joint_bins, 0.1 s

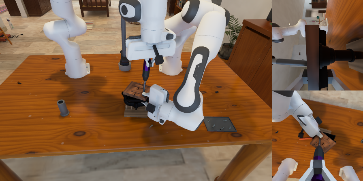R joints 29 20 19 93 -7 68 40, 521 108 330, 0 0 -100, 17 -98 0, 0. L joints -10 50 21 100 52 97 -56, 521 94 133, -64 -77 0, 0 -1 -100, 34. Camera 1118 3 669, -78 6 -63, 7 100 1

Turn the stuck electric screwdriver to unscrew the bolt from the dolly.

129 128 128 127 128 128 129 0 128 128 128 128 128 128 128 0
